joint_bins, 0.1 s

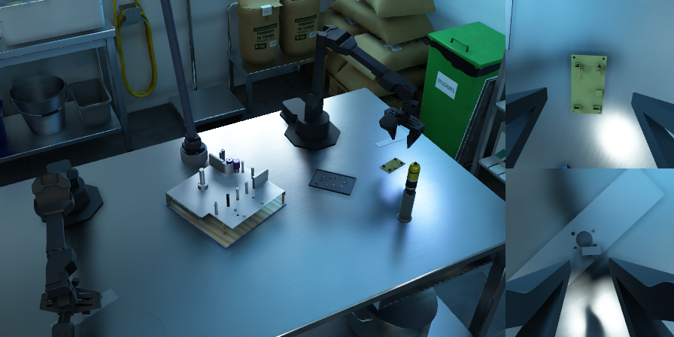R joints -9 53 42 6 107 15, 556 -531 48, -34 16 -93, 41 91 0, 30. L joints -32 3 111 0 66 -109, 358 654 100, 0 1 -100, 97 22 0, 66. Camera 1635 -504 1308, -71 32 -63, 42 91 -1

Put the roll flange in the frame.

128 127 132 128 125 128 127 128 128 128 128 128 128 254
